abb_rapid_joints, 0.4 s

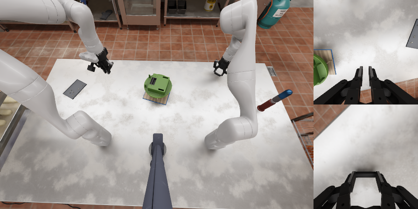R joints 11 54 43 90 -43 54 10, 576 -454 33, 0 0 -100, -60 -80 0, 47. L joints -45 23 -64 110 23 61 168, 408 311 220, 0 0 -100, 28 96 0, 14. Camera -98 2 805, 44 1 -90, 3 -100 0
T_ROB_R: MoveAbsJ [10.6,53.9,42.8,89.5,-42.8,53.7,10.1], vmax, fine, tool0;
T_ROB_R: g_MoveTo 47.3;
T_ROB_L: MoveAbsJ [-45.1,22.7,-63.6,109.9,23.3,61.5,168.1], vmax, fine, tool0;
T_ROB_L: g_MoveTo 13.8;

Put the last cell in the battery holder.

T_ROB_R: MoveAbsJ [11.8,50.9,43.9,89.3,-40.2,56.3,9.5], vmax, fine, tool0;
T_ROB_R: g_MoveTo 37.7;
T_ROB_L: MoveAbsJ [-45.2,22.7,-63.7,110.0,23.2,61.4,168.2], vmax, fine, tool0;
